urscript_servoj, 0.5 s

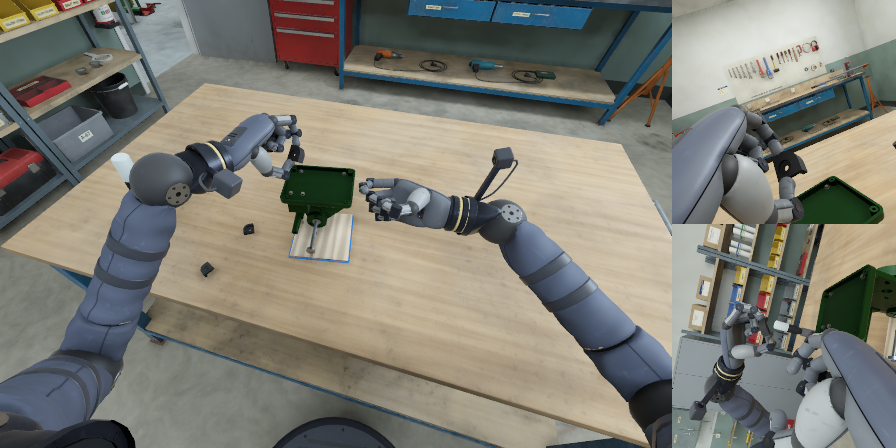R joints 33 36 -40 103 127 -45 41, 462 -1 304, -49 83 27, 78 55 -29, 25, tips 16 19 107, 17 74 108, 7 43 74, -10 40 66, -21 39 59. L joints 21 30 -9 127 44 -56 21, 548 131 312, 47 -53 -71, -75 18 -63, 13, tips 17 -27 106, 17 -65 108, 7 -44 65, -10 -41 59, -21 -41 53. Torso joints 690. Base. Head 7 50. Camera 126 8 637, 64 8 -77, 12 -99 0
servoj([0.5672, 0.6230, -0.6961, 1.7953, 2.2105, -0.7918, 0.7210]) # right
rq_move(190) # right
set_thumb([0.016, 0.019, 0.107]) # right
set_index([0.017, 0.074, 0.108]) # right
set_middle([0.007, 0.043, 0.074]) # right
set_ring([-0.010, 0.040, 0.066]) # right
set_little([-0.021, 0.039, 0.059]) # right
servoj([0.3678, 0.5263, -0.1618, 2.2161, 0.7702, -0.9724, 0.3711]) # left
rq_move(222) # left
set_thumb([0.017, -0.027, 0.106]) # left
set_index([0.017, -0.065, 0.108]) # left
set_middle([0.007, -0.044, 0.065]) # left
set_ring([-0.010, -0.041, 0.059]) # left
set_little([-0.021, -0.041, 0.053]) # left
set_torso([0.690])
set_base([0.000, 0.000, 0.0000])
set_head([0.1226, 0.8732])

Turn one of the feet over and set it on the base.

servoj([0.5446, 0.6335, -0.6722, 1.7830, 2.2348, -0.8236, 0.6888]) # right
set_thumb([0.017, 0.019, 0.107]) # right
set_middle([0.007, 0.043, 0.073]) # right
set_little([-0.021, 0.040, 0.059]) # right
servoj([0.6933, 0.3464, -0.4304, 2.0097, 0.4526, -1.4062, 0.5670]) # left
rq_move(230) # left
set_thumb([0.017, -0.028, 0.106]) # left
set_index([0.018, -0.060, 0.106]) # left
set_middle([0.007, -0.044, 0.066]) # left
set_base([0.000, 0.000, 0.0002])
